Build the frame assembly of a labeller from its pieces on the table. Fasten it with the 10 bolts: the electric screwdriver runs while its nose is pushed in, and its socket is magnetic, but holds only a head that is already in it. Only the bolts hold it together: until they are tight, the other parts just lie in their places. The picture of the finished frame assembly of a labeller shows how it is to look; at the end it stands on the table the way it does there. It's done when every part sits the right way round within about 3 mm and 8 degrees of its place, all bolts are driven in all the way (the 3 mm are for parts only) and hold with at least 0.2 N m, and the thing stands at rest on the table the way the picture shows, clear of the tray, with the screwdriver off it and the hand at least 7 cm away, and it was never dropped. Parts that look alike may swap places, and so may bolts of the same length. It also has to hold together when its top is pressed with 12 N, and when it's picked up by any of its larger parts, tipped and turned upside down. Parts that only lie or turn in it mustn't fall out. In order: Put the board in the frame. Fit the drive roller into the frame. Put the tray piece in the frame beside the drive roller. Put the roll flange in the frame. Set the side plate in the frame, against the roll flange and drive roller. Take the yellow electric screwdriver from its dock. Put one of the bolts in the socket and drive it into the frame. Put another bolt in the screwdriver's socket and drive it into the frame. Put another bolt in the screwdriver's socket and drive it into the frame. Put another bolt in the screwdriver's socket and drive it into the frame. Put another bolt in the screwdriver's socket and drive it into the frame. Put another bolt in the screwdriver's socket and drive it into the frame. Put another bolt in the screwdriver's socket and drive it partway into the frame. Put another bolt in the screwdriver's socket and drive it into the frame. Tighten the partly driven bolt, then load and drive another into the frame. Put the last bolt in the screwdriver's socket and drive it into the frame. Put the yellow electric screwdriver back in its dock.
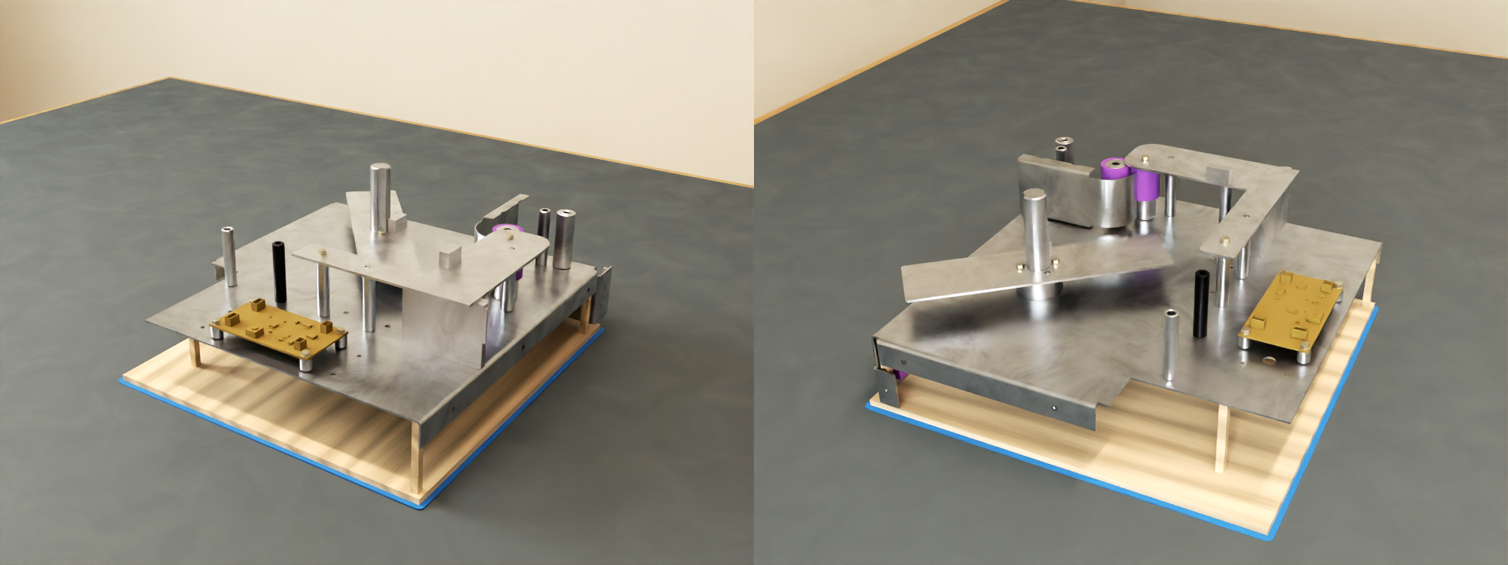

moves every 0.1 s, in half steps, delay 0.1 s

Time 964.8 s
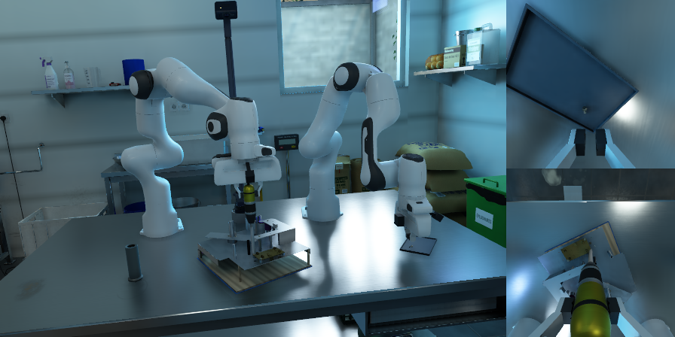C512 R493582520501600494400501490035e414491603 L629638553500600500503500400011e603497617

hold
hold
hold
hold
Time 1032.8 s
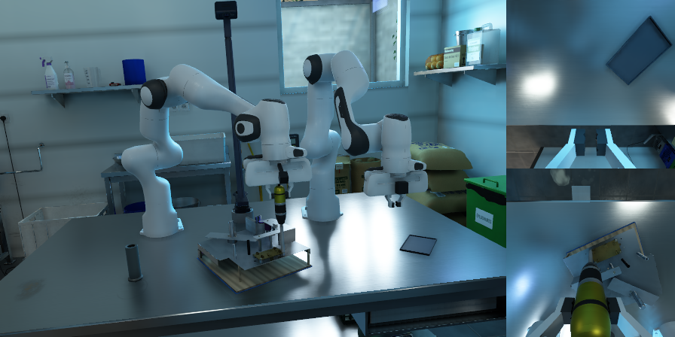C512 R516585522501600494401501490035e424499595 L610603539499600500600501510012e578485631

hold
hold
Re509500505
R498512500
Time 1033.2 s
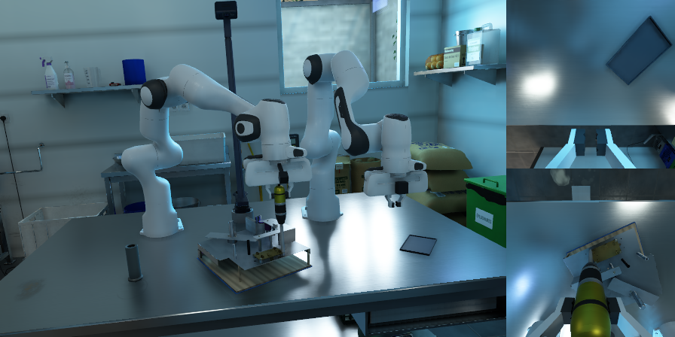C512 R516585522501600494400501490035e424499595 L610603539500600500600501510012e578485631

hold
hold
R500514500
hold
hold
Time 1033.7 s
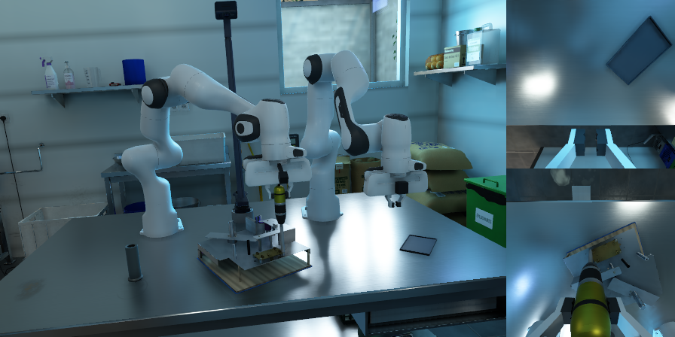C512 R516585522501600494400501490035e425499596 L610603539499600500600501510012e578485631

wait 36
R500510500
R500504502
R498494502
R498478502
R498460500
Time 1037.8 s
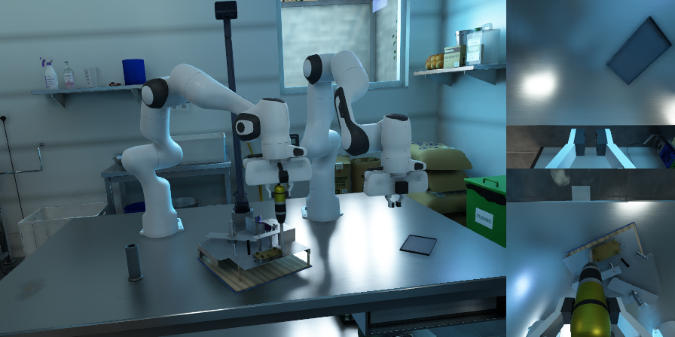C512 R516584522501600494400501490035e425499596 L610603539499600500600501510012e578485631

R496432499
R490420499
R470428500
R444444503
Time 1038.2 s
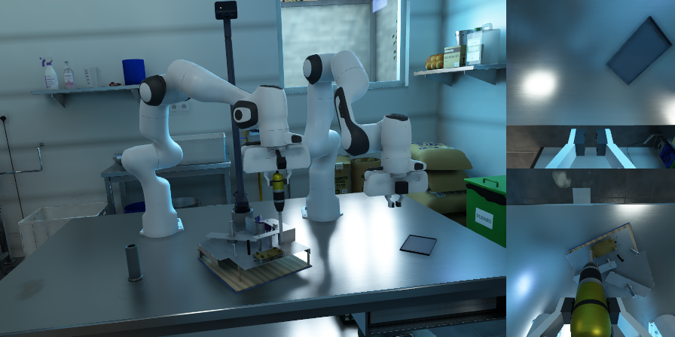C512 R515572522502600494400501490035e423496599 L610603539499600500600501510012e578485631

R418462504
R404474506
R396480503
R391484501
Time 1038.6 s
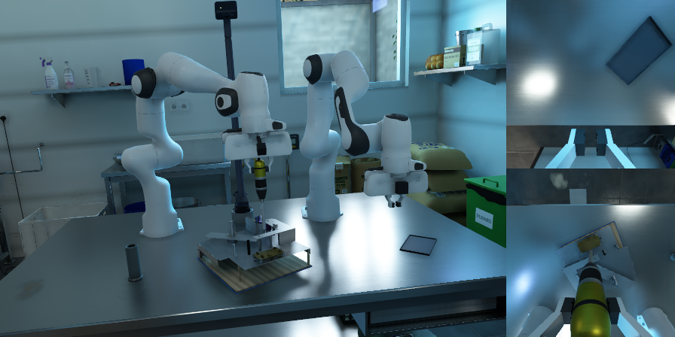C512 R499564523502600494400502490035e413489607 L610603539499600500600501510012e578485631

R389484501
R392486503
R392490507
R388498508
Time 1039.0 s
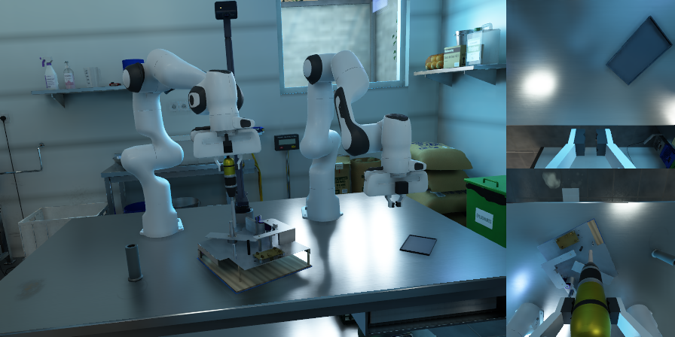C512 R476561523502600494401502490035e403484619 L610603539499600500600501510012e578485631

R388500508
R392500505
R394498505
R394500509
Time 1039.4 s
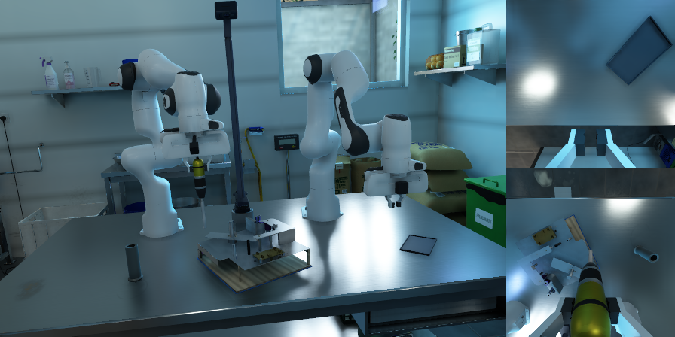C512 R453561525502600493401502490035e395482630 L610603539499600500600501510012e578485631

R392502509
R392504507
R388506506
R388508508
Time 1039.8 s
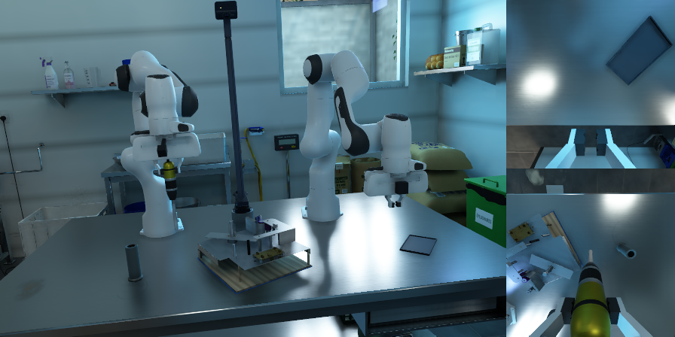C512 R430562526502600494400502490035e389483639 L610603539499600500600501510012e578485631

R388508510
R390506507
R402510504
R424518503
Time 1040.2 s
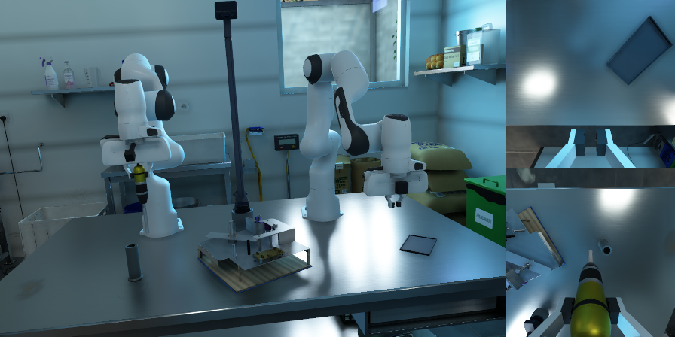C512 R406564528502600493401501490035e385484646 L610603539499600500600501510012e578485631

R452520502
R478518501
R494512499
hold
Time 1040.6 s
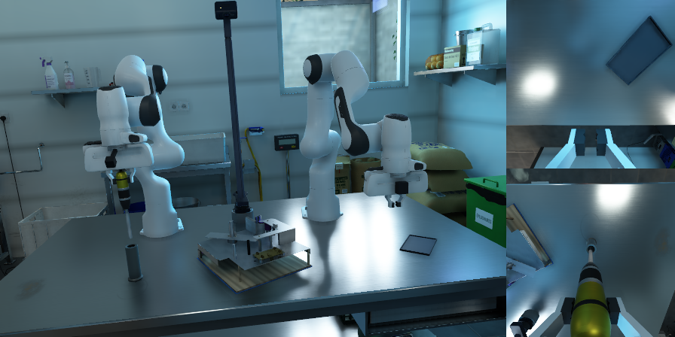C512 R395568529502600494400501490035e384484647 L610603539499600500600501510012e578485631

hold
R500496500
hold
hold
hold
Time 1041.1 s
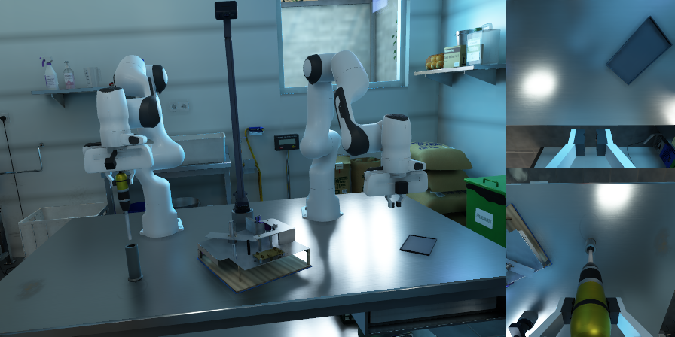C512 R395569529502600494400501490035e384484646 L610603539499600500600501510012e578485631

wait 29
R500502500
R500510500
R500528502
R498548502
R497564504
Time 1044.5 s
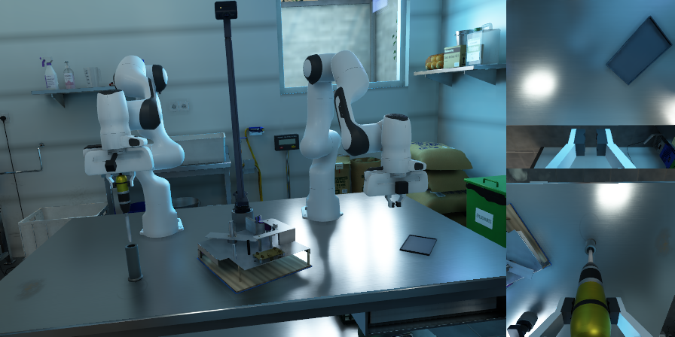C512 R395571529502600494400501490035e384484645 L610603539499600500600501510012e578485631

R499574504
R500572504
R502568504
R502554502
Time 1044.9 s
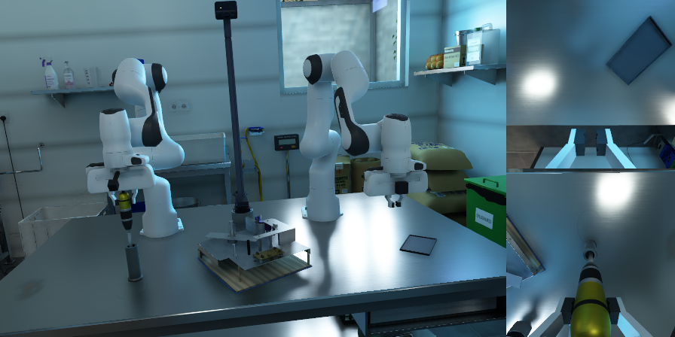C512 R394586529501600494400501491035e386483638 L610603539500600500600500510012e578485631

R502546502
R500534500
R502524500
R502518500
